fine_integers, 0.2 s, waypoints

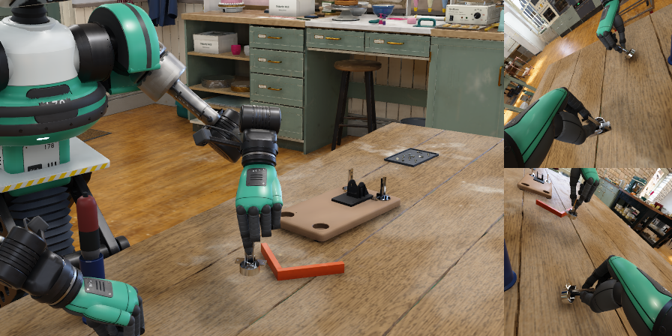R 566 -131 46, -16 19 -97, 46 88 10, 0, tips 15 38 124, 17 53 125, 6 44 70, -10 40 62, -21 40 56. L 548 134 110, 1 1 -100, -71 70 0, 0, tips 15 -38 124, 17 -51 125, 7 -44 66, -10 -42 58, -22 -41 53. Base. Camera 1361 -553 594, -72 62 -31, 65 76 -1
56584,-13144,4613,-6795,-28555,-2226,0,1521,3781,12378,1668,5309,12523,648,4365,6997,-954,4047,6203,-2076,4007,5639,54846,13434,11022,-12135,28866,89,0,1511,-3838,12364,1670,-5106,12496,654,-4444,6568,-964,-4208,5809,-2158,-4098,5272,0,0,0

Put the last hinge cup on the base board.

53711,-11415,5209,-3120,-30721,-486,0,1480,3865,12302,1670,4995,12419,643,4357,7068,-960,4049,6264,-2056,4010,5641,54900,13412,10974,-12032,28840,180,38,1599,-4352,12210,1764,-4663,12304,653,-4447,6636,-969,-4221,5797,-2130,-4109,5341,31,-76,0
